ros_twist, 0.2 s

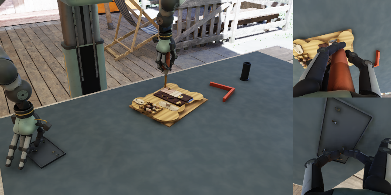R 498 -417 17, 0 0 -100, 68 -74 0, 7, tips 0 -13 129, 23 100 132, 0 12 131, -23 102 129. L 371 250 138, 0 10 -100, 0 100 10, 27, tips 0 15 144, 23 0 146, 0 -30 146, -23 -1 146. Base. Camera 1332 -454 644, -74 45 -50, 52 85 0

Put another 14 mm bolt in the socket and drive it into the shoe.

right_twist: {linear: {x: 0.000, y: -0.002, z: -0.017}, angular: {x: 0.00, y: 0.00, z: 0.00}}
right_gripper: {position: 0.008}
right_thumb: {thumb_x: 0.000, thumb_y: 0.000, thumb_z: 0.000}
right_index: {index_x: 0.000, index_y: 0.000, index_z: 0.000}
right_middle: {middle_x: 0.000, middle_y: 0.000, middle_z: 0.000}
right_ring: {ring_x: 0.000, ring_y: 0.000, ring_z: 0.000}
left_twist: {linear: {x: -0.002, y: 0.004, z: -0.004}, angular: {x: 0.00, y: 0.00, z: 0.00}}
left_gripper: {position: 0.012}
left_thumb: {thumb_x: 0.000, thumb_y: 0.000, thumb_z: 0.000}
left_index: {index_x: 0.000, index_y: 0.000, index_z: 0.000}
left_middle: {middle_x: 0.000, middle_y: 0.000, middle_z: 0.000}
left_ring: {ring_x: 0.000, ring_y: 0.000, ring_z: 0.000}
cmd_vel: {linear: {x: 0.000, y: 0.000}, angular: {z: 0.00}}
